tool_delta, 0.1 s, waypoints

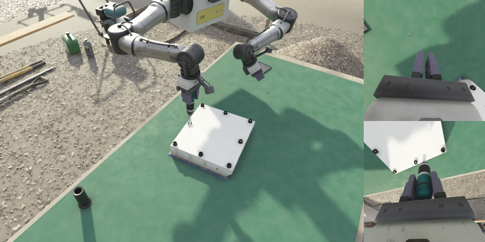R 29 607 741, 1 100 -1, -67 0 -75, 31. L 389 729 1056, 61 79 1, 5 -3 -100, 10. Base. Camera 878, 0 70 71, 100 1 0

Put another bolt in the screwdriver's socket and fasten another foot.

R490574513500500510469 L515493513521484467501 B500500500
